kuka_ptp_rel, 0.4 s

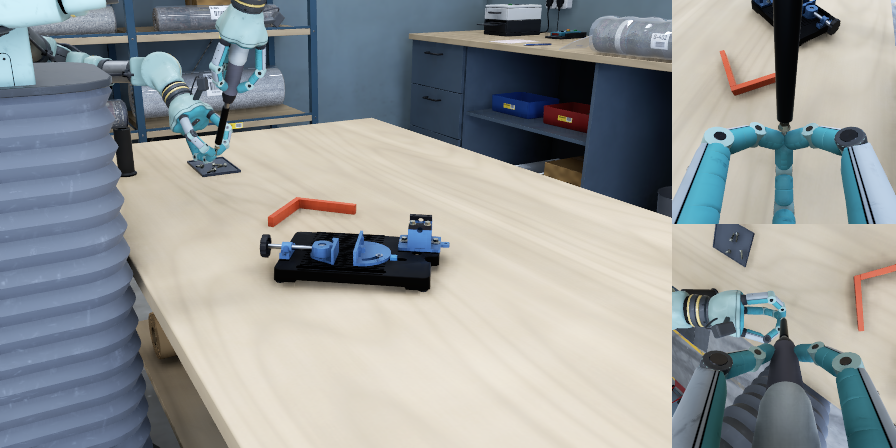R joints 97 15 -91 95 -95 81 -32, 452 81 261, -12 39 -91, -9 -92 -39, 21, tips 0 -19 145, 16 11 146, -15 8 146. L joints 33 58 -50 119 -110 56 -105, 433 148 106, 23 -73 -65, -72 -58 39, 0, tips 0 9 132, 8 -4 132, -5 -3 131. Torso joints 367. Base. Camera 49 -1140 438, 43 84 -34, 89 -46 -1

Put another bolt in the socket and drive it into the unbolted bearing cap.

R: PTP_REL {A1 -0.40, A2 -0.21, A3 -0.18, A4 0.02, A5 -0.32, A6 -0.39, A7 0.30}
R: GRIP(6.6)
L: PTP_REL {A1 0.00, A2 0.10, A3 0.05, A4 0.07, A5 0.08, A6 0.01, A7 -0.02}
L: GRIP(0.6)
